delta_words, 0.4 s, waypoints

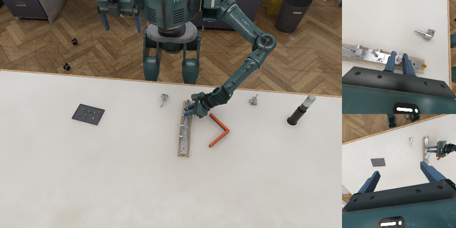R -192 552 705, 0 100 1, 99 0 -12, 110. L 48 970 597, -68 73 7, 12 1 99, 19. Base. Camera 1035, -3 86 52, 100 3 0

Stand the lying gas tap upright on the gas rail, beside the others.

R right 0 L right 3 up 8 tipaway 0 open 6
